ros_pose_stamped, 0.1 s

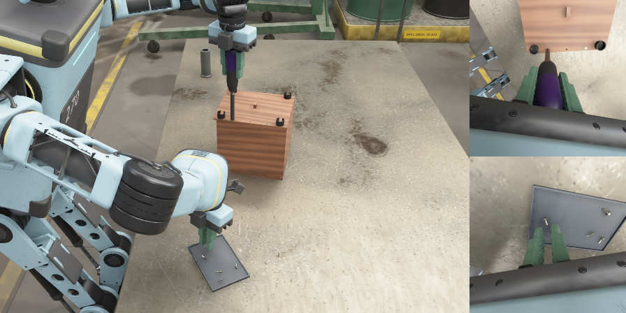R 399 -158 31, -6 -8 -99, 79 -62 0, 12. L 453 155 331, 0 -1 -100, 88 -47 1, 30. Base. Camera 485 -937 881, -2 80 -60, 100 2 0
right_pose: {position: {x: 0.3992, y: -0.1581, z: 0.0314}, orientation: {x: 0.898, y: 0.437, z: -0.045, w: 0.022}}
right_gripper: {position: 0.0119}
left_pose: {position: {x: 0.4531, y: 0.1550, z: 0.3306}, orientation: {x: 0.857, y: 0.515, z: 0.000, w: 0.004}}
left_gripper: {position: 0.0302}
base: {forward: 0.0000, left: 0.0000, turn_left: 0.000}

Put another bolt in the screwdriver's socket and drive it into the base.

right_pose: {position: {x: 0.3992, y: -0.1591, z: 0.0254}, orientation: {x: 0.898, y: 0.437, z: -0.046, w: 0.022}}
left_pose: {position: {x: 0.4531, y: 0.1549, z: 0.3245}, orientation: {x: 0.857, y: 0.515, z: 0.001, w: 0.003}}
left_gripper: {position: 0.0003}
